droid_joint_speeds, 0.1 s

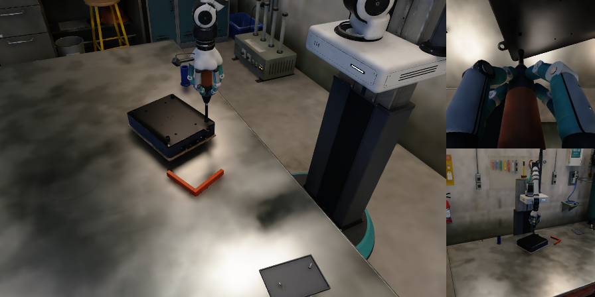R joints 22 33 115 -1 33 123, 496 -175 199, -1 -1 -100, -81 -59 1, 30, tips 0 -22 146, 22 -6 146, 14 20 146, -13 20 147, -22 -6 146. Torso joints 791. Base. Camera 874 729 773, -34 -68 -65, -90 43 2

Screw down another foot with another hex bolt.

[0.00, 0.00, 0.00, 0.00, 0.00, 0.00, 0.90, 0.000, 0.000, 0.000, 0.000, 0.000, 0.000, 0.000, 0.000, 0.000, 0.000, 0.000, 0.000, 0.000, 0.000, 0.000, 0.000, 0.000, 0.000, 0.00]
